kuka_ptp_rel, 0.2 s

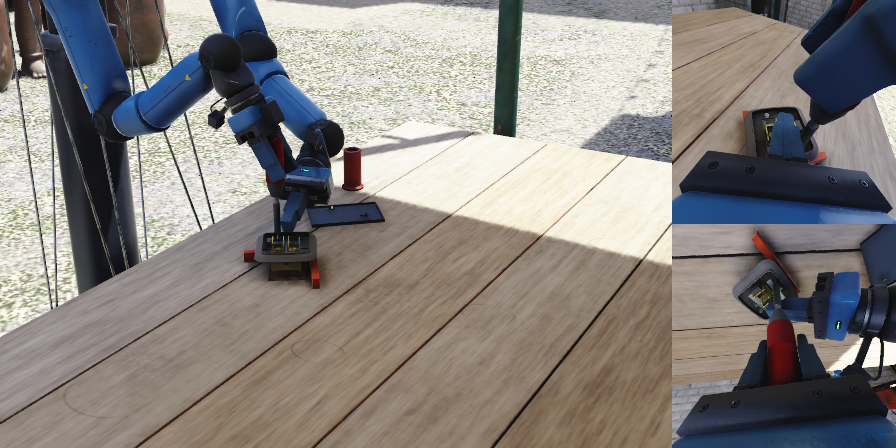R joints 3 15 111 6 -96 -9, 595 -221 183, 49 7 -87, -14 99 0, 38. L joints -27 35 42 69 -47 95, 608 -228 89, 21 -89 -41, -97 -24 1, 0. Torso joints 660. Base. Camera 1514 -1475 740, -50 77 -39, 84 54 -2

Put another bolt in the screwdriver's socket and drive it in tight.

R: PTP_REL {A1 0.08, A2 -0.26, A3 0.19, A4 0.04, A5 0.07, A6 -0.07}
R: GRIP(28.0)
L: PTP_REL {A1 -0.01, A2 -0.03, A3 0.07, A4 -0.03, A5 -0.01, A6 0.05}
L: GRIP(0.4)
